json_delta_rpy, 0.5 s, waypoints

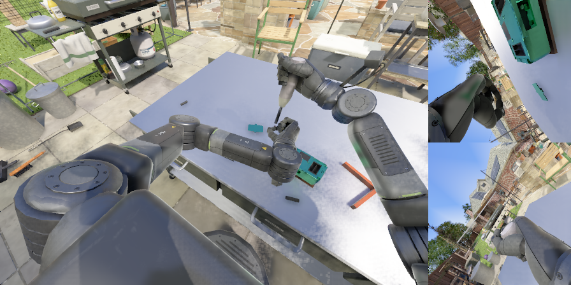R 532 175 363, -38 92 9, 92 38 2, 0, tips 36 64 103, 20 35 74, 6 36 75, -9 29 70, -21 27 69. L 531 114 150, 56 78 -29, -80 60 7, 0, tips 17 -41 106, 19 -54 108, 7 -43 72, -10 -41 64, -21 -40 58. Base. Head 36 50. Camera 87 46 588, 48 38 -79, 58 -81 -4

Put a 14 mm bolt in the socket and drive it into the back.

{"right": {"position": {"x": -0.1, "y": 0.0, "z": 0.6}, "rotation": {"roll": -0.4, "pitch": -0.2, "yaw": 0.0}, "thumb": {"thumb_x": -2.3, "thumb_y": 10.3, "thumb_z": -6.4}, "index": {"index_x": -0.9, "index_y": 8.8, "index_z": -21.9}, "middle": {"middle_x": -0.9, "middle_y": 5.0, "middle_z": -24.0}, "ring": {"ring_x": -1.3, "ring_y": 10.4, "ring_z": -24.6}, "little": {"little_x": -1.9, "little_y": 12.1, "little_z": -24.9}}, "left": {"position": {"x": -1.6, "y": -1.6, "z": 7.1}, "thumb": {"thumb_x": -0.2, "thumb_y": -0.1, "thumb_z": -0.8}, "index": {"index_x": 0.0, "index_y": 0.9, "index_z": -0.5}, "middle": {"middle_x": 0.0, "middle_y": -0.1, "middle_z": 0.2}, "ring": {"ring_x": 0.0, "ring_y": 0.0, "ring_z": 0.1}, "little": {"little_x": 0.1, "little_y": -0.1, "little_z": 0.0}}, "base": {"forward": 0.1, "left": -0.1, "turn_left": 0.0}}
